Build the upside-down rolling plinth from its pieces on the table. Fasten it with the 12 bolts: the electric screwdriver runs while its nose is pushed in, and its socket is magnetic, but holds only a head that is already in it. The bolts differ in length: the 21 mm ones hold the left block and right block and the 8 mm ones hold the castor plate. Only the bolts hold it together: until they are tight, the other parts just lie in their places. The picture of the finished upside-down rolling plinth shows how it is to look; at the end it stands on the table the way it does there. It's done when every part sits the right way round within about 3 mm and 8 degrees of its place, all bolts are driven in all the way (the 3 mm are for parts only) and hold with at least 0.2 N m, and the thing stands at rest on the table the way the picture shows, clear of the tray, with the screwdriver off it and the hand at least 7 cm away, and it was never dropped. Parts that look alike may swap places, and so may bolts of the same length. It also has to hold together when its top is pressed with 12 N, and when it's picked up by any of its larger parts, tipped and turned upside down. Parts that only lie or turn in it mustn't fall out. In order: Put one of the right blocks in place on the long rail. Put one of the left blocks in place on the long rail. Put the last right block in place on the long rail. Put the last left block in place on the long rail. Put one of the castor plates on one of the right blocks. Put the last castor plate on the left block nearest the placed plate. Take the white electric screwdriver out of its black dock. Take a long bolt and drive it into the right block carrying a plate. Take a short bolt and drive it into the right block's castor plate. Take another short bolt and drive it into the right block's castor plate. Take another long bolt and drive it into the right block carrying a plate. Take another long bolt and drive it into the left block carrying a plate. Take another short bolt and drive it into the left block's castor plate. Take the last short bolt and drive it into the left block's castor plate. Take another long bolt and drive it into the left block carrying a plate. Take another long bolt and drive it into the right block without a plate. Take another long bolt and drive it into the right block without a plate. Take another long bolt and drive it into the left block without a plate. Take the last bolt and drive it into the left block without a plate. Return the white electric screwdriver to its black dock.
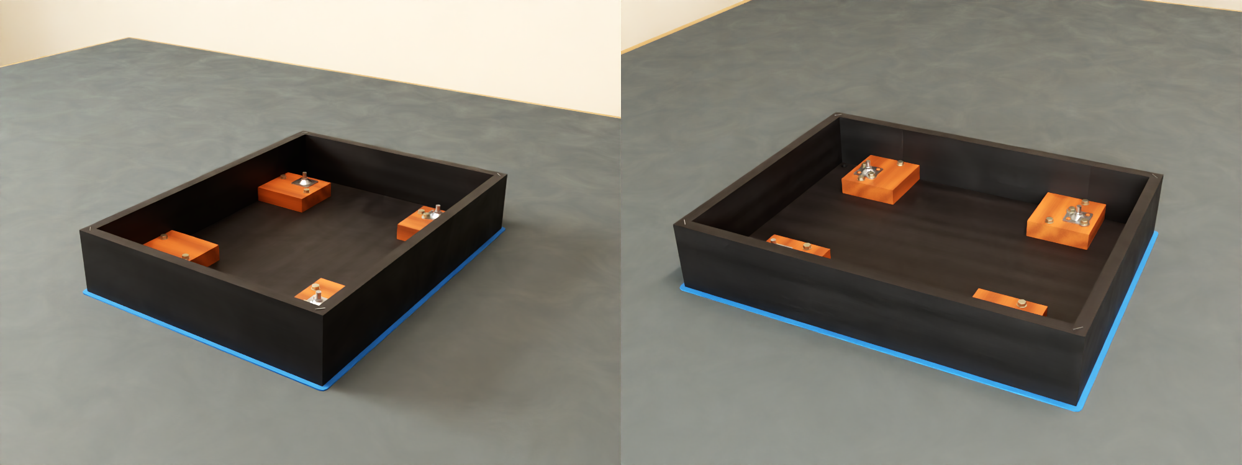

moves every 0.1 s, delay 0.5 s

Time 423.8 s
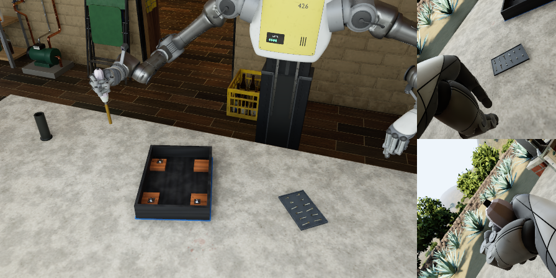C536 R417636506537500407407500463000t523565614i522543570m506543570r490539565e456655640 L642668464500600500585500552003t516464634i517435635m507453580r489457571e723621540

hold
Ri501506493
hold
hold
Rm501508495
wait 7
Rm499508494
hold
hold
hold
hold
hold
Ri500506493
Rm500508495
hold
Rr500507493
hold
Rm501508494
hold
hold
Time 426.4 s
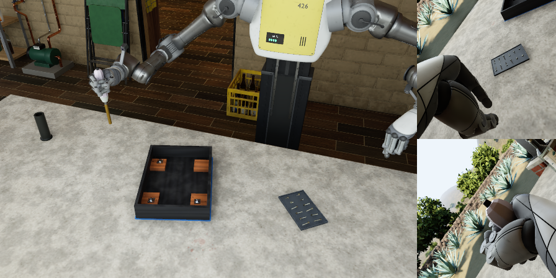C536 R417636506537500407407500463000t523565614i522543570m506543570r490539565e456655640 L642668464500600500585500552003t516464634i517435635m507453580r489457571e723621540

hold
hold
hold
hold
hold
Rm499508495
hold
hold
Rr499507493
Rm500508494
Ri501506493
hold
hold
hold
hold
hold
Rr499507492
hold
hold
Rm501508494
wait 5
Rm500508495r500507493
hold
hold
hold
Rm499508494
hold
Ri500506493
hold
hold
hold
Rr499507493
hold
hold
hold
Rm501508495
hold
hold
hold
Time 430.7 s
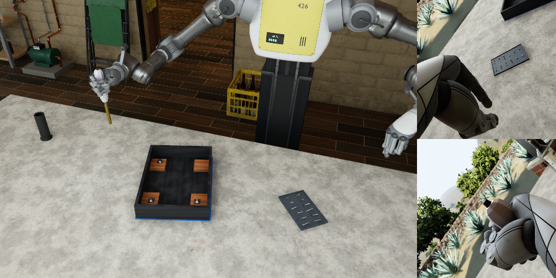C536 R417636506537500407407500463000t523565614i522543570m505543570r490539565e456655640 L642668464500600500585500552003t516464634i517435635m507453580r489457571e723621540

hold
Rm500508494
hold
hold
Ri501506493
hold
hold
hold
Rm499508494
hold
hold
hold
hold
hold
hold
hold
Rm500508495
hold
hold
Rm501508494
hold
hold
hold
hold
hold
hold
hold
hold
Ri500506493m499508494
hold
Rr500507492
hold
hold
hold
hold
hold
hold
Rm501508495
hold
Rr499507493
hold
hold
Ri501506493
hold
hold
Rm499508494
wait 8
Rm501508494
hold
hold
hold
hold
hold
hold
hold
Rm499508495
hold
hold
hold
hold
Rm500508494
hold
hold
hold
Rr500507493
hold
hold
Ri500506493
Rm501508494
hold
hold
hold
hold
Rr499507493
Rm500508494
Lt499505502i499493502
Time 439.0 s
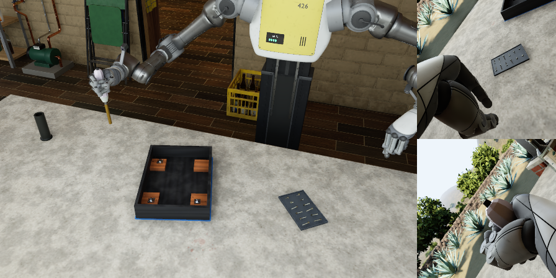C536 R417636506537500407407500463000t523565614i522543570m506543570r490539565e456655640 L642668464500600500585500552003t516464634i517435635m507453580r489457571e723621540

Lt497519503i499478503
Rm499508494 Lt494534502i498463501
Lt494538498i500462497
Lt496529496i501475496
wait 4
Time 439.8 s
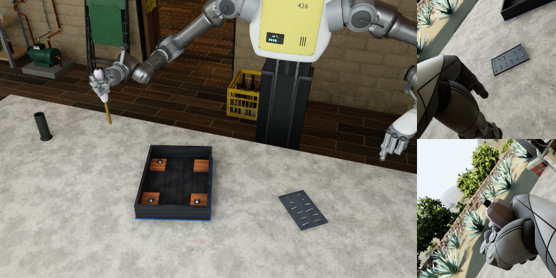C536 R417636506537500407407500463000t523565614i522543570m506543570r489539565e456655640 L642668464500600500585500552053t511495636i515399637m507453580r489457571e723621540

Ri501506493
hold
Rm501508495 Lt501497501i500503501
L494502499500504500500
L484505495500510500500i500504501
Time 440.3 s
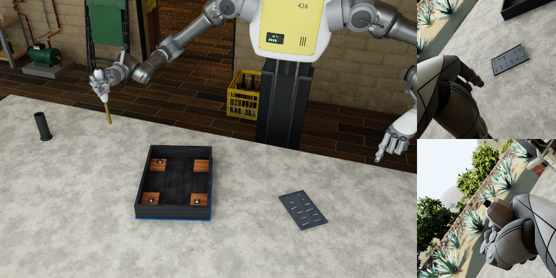C536 R417636506537500407407500463000t523565614i522543570m505543570r489539565e456655640 L642668464500600500585500552074t509510633i516388634m507453580r489457571e723621540

L476509492500515500500t501496500i500505500
L472511491501518500500t501495500i500505500
L470512490501520501500t501493500i500505500
L469512490500520501500t501496500i500505500
L469512490500520501500t501494500i500505500
L469512490500520500500i500505500
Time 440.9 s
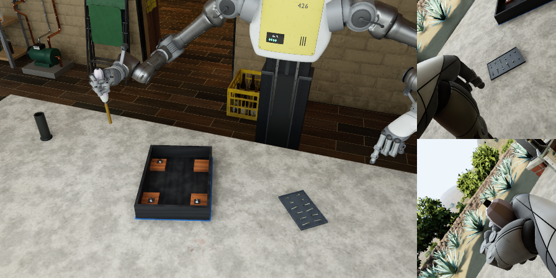C536 R417636506537500407407500463000t523565614i522543570m506543570r489539565e456655640 L636671462500600500591500541067t509507634i516393636m507453580r489457571e720624533

Rm499508494 L468512490500520500500t501493500i500506500
L467512490500519501500t502492496i500506498
L468512490501519500500t502490493i499507495
L469512491501520500500i500505494
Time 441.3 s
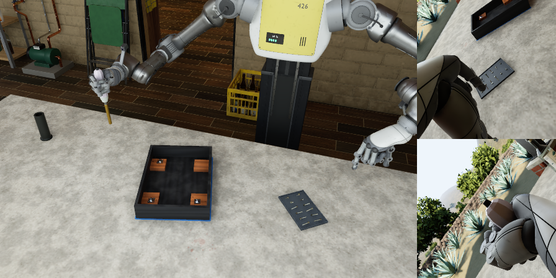C536 R417636506537500407407500463000t523565614i522543570m506543570r489539565e457655640 L623676457500600501599500512057t510499634i516400635m507453580r489457571e709630519

L469513491500520500500t502495494i500506493
L469514491500519500500t501495495i500508493
L468513490500520500500t502493496i501509495
L468512490500520500500t502491497i501510497
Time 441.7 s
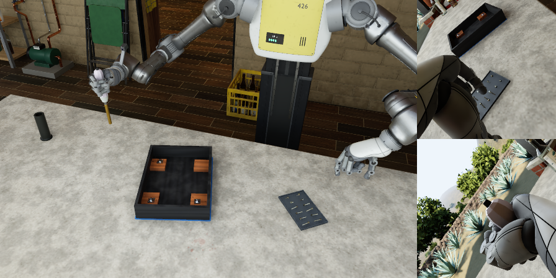C536 R417636506537500407407500463000t523565614i522543570m505543570r489539565e457655640 L608682452500600503599500483042t512489631i516409633m507453580r489457571e694636505

L468512490500520499500i501510499
Rm501508494 L469512490500519499500t501495500i501506500
L468512490499519500500t501496500i501505500
L468512489499520500500t501496500i501505500
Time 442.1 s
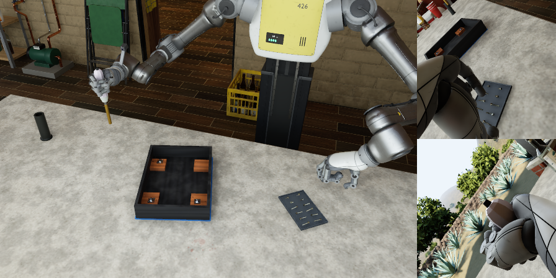C536 R417636506537500407407500463000t523565614i522543570m505543570r489539565e457655640 L594688448501600504589501454030t514481623i516419624m507453580r489457571e676639493

L471516490499519499500t501494500i501508500
L474522492499516499500t501492500i500505500
L483524496499511499500t501491500i500505500
L494523499t500499499i500502499
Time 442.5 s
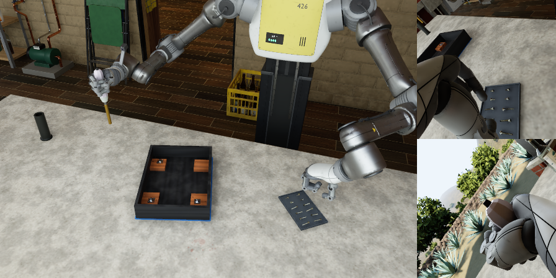C536 R417636506537500407407500463000t523565614i522543570m506543570r489539565e457655640 L580694443502600504572501431018t516474622i518428624m507453580r489457571e654638484

L501516500t501492497i502510496m500500498r500500498
Rm499508494 Lt501484494i503519491m500500496r500500497
Lt502476490i505524486r500500497
Lt501481492i501516490m500500497r500500497
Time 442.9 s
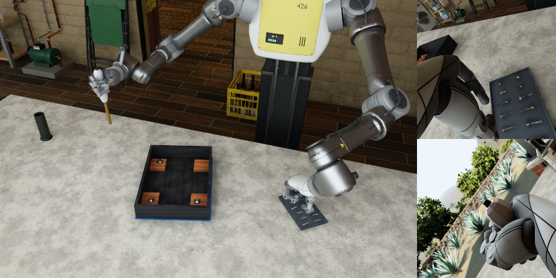C536 R416636506537500407407501463000t523565614i522543570m506543570r489539565e457655640 L569703439504600504553501415005t517466622i518435624m507453580r489457571e630636481

Lt499504503i496491505m499500504r500500503
Lt499504503
Li498492504
Lm500500501
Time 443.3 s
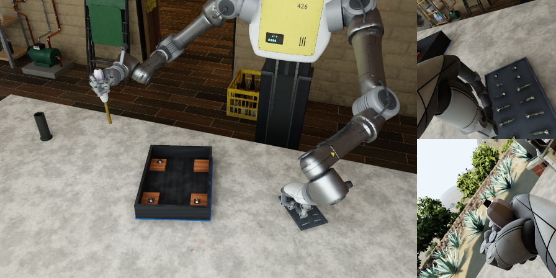C536 R417636506537500407407500463000t523565614i522543570m506543570r489539565e457655641 L569707439504600503553500415000t519457619i524447619m507453577r489457568e628637481

Lt500501501
hold
Rm501508494
hold
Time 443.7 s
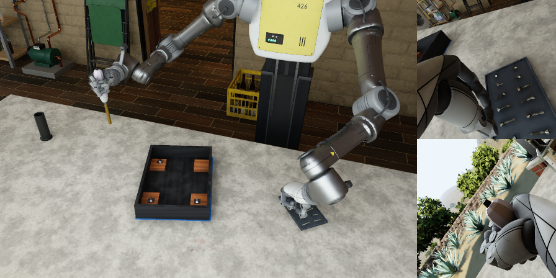C536 R417636506537500407407500463000t523565614i522543570m505543570r489539565e457655641 L569708439505600503553500415000t518460622i520439624m506453580r489457571e628637481

hold
hold
hold
hold
hold
hold
Rm499508494
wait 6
Ri500506492r500507492
hold
Rm501508495
hold
hold
hold
Rr499507493
hold
hold
Ri501506493
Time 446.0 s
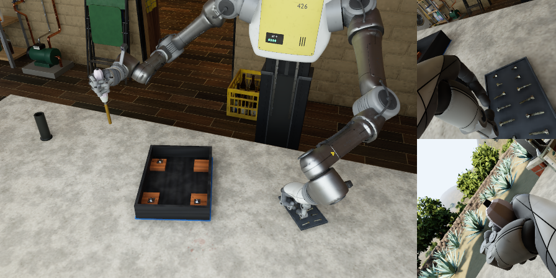C536 R417636506537500407407500463000t523565614i522543570m506543570r490539565e457655641 L569707439505600503553500415000t518461623i519438624m507453580r489457571e628637481

Rm499508494
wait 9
Rm501508494
hold
hold
hold
hold
hold
hold
hold
Rm499508495
hold
hold
hold
Rm500508494
hold
hold
hold
hold
Ri500506493
hold
hold
hold
Rm501508494
hold
hold
hold
hold
hold
hold
hold
Rm499508494
hold
hold
hold
Ri501506493
hold
hold
hold
Rm501508495
L505503504
L510508508500500501500
L511511508
L508512506
L504509503
L502504502
hold
Rm499508494
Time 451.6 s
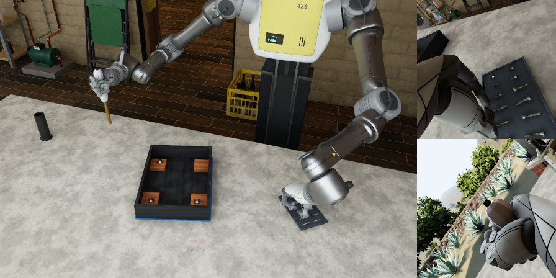C536 R417636506537500407407500463000t523565614i522543570m506543570r490539565e457655641 L571710441504600503553500415000t518461623i519438624m507453580r489457571e632640483

Li499499501
hold
hold
L501501501i499498501
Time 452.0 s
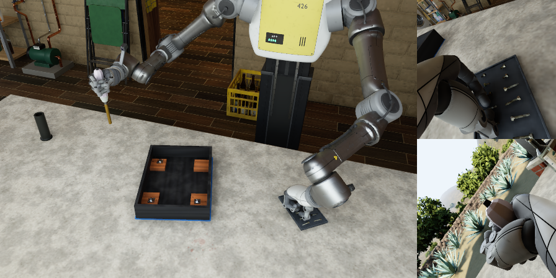C536 R416636506537500407407500463000t523565614i522543570m506543570r490539565e457655641 L572713442504600503553500415000t518461623i519439623m507453580r489457571e632641483

hold
Lt500499499i500500501
Lt500496499i500503499m500500499r500500499
Lt501493498i501506498m500500496r500500497
L502501501i501505498
Rm501508494 Lt500497499m500500497r500500497
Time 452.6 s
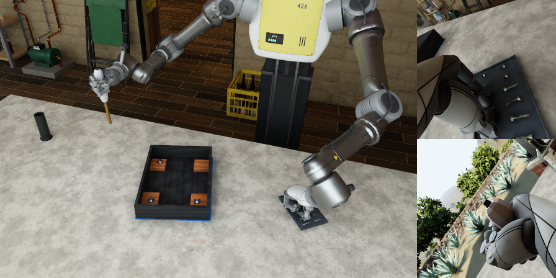C536 R417636506537500407407500463000t523565614i522543570m505543570r489539565e457655640 L572713442504600503553500415000t518461622i519439623m507453580r489457571e632641483

Lm500500497r500500497
L501501501t500498500m500500497r500500497
Lt500498500m500500497r500500497
Lt500498500m500500497r500499498
Lr500499498
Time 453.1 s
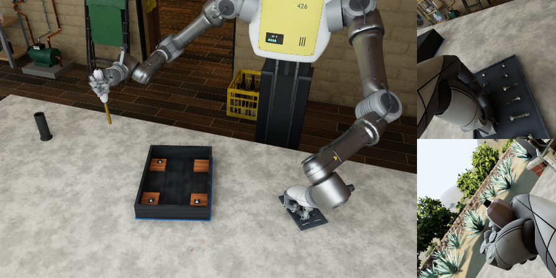C536 R417636506537500407407500463000t523565614i522543570m506543570r490539565e457655640 L572713442504600503553500415000t519456621i520443622m507453576r489456568e632641483

Lr500499499
Lr500499499
Rm499508494
hold
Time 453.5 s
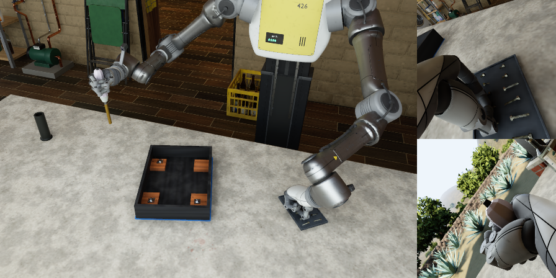C536 R417636506537500407407500463000t523565614i522543570m506543570r490539565e457655640 L572713442504600503553500415000t519456621i520443622m507453572r489456564e632641483

hold
Le488512508
L501498501
L501491502i500502500m500499499
Rr499508494 L501485501
L501482501t500497499r500500499
L501485501i500503499
Rm501508494r499507493
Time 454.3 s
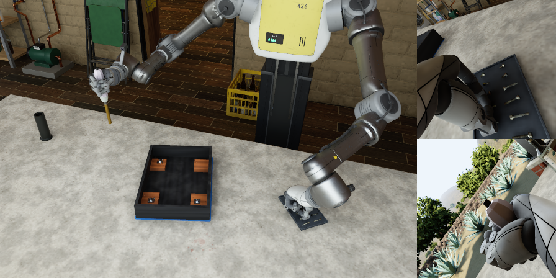C536 R417636506537500407407500463000t523565614i522543570m505543570r490539565e457655640 L572713442504600503553501415000t519456621i520443622m507453571r489455563e630644486

hold
L501499500501500500500
hold
L501499501
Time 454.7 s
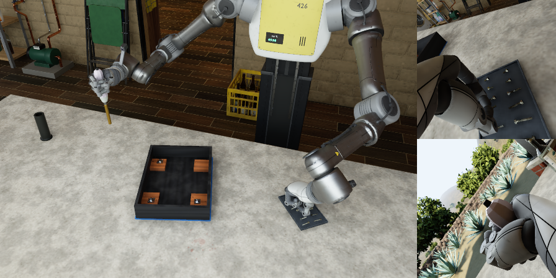C536 R417636506537500407407500463000t523565614i522543570m505543570r489539565e457655641 L572708442504600502553500415000t519456622i520443622m507452570r489455563e633643485

hold
hold
Rr500507492
hold
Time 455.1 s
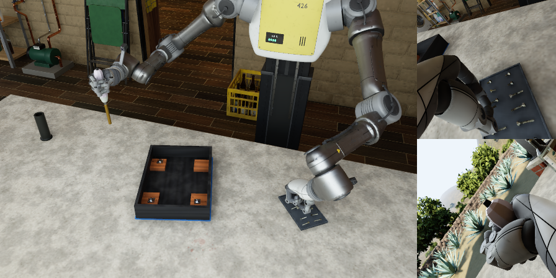C536 R417636506537500407407500463000t523565614i522543570m506543570r489539565e457655640 L572707442504600503553501415000t519456622i520444622m507452570r489455562e632643485

Rm500508495
hold
hold
Rm499508494
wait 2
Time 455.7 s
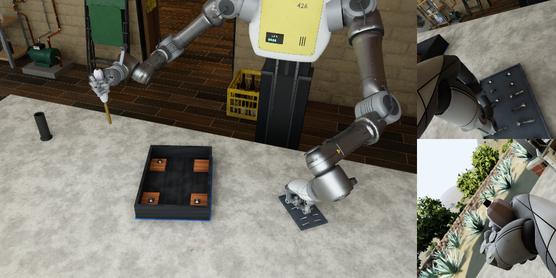C536 R417636506537500407407500463000t523565614i522543570m506543570r490539565e457655641 L572707442504600503553501415000t519456622i520444622m507452570r489455562e632643485

hold
hold
hold
Rm500508494
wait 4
Rm501508494
hold
R506498499501498500500 L502495501
R514498497500495500500 L502487502499499500500
R525497493500491501500 L500483503498493502500
R537497490500487501500r499507492 L497485506497483504500
R545497488500484501500 L496488508496475506500
R549498487500483501500 L495491509495472507500
R550497487501482501500m499508494 L493492510494471506500
R549496487501481501500 L492493509493471505500i500502500
